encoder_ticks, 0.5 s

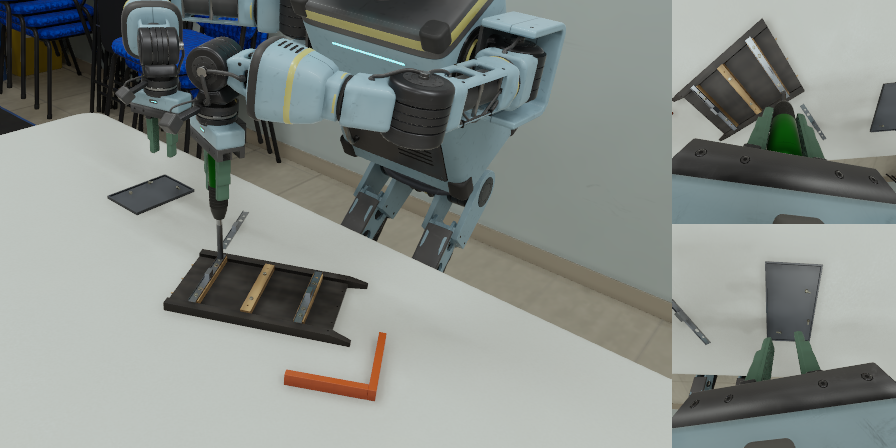R joints 118 66 -93 124 -93 86 -138, 423 -300 863, 0 0 -100, 27 -96 0, 30. L joints 122 6 -86 76 91 -94 50, 538 -17 923, 0 0 -100, -33 -94 0, 31. Torso joints 366. Base. Camera 1243 747 1461, -70 -51 -50, -62 78 8
3392,2798,993,3457,986,3031,480,30,3434,2121,1064,2916,3082,977,2622,31,366,0,0,2048

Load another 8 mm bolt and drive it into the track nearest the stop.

3392,2798,993,3456,986,3031,479,29,3429,2122,1061,2919,3077,982,2624,0,366,0,0,2048
